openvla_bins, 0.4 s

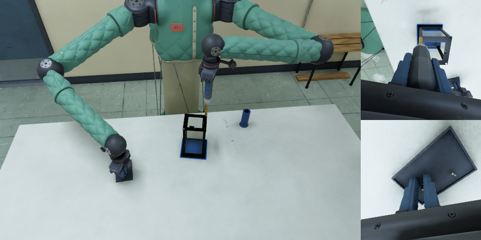R -264 248 1293, 0 69 72, 31 -69 66, 11. L 120 -131 1192, 0 70 71, -33 67 -67, 32. Base. Camera 1114, -1 -70 -72

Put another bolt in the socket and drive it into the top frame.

128 128 128 128 128 128 18 128 128 128 128 128 128 41 128 128 128
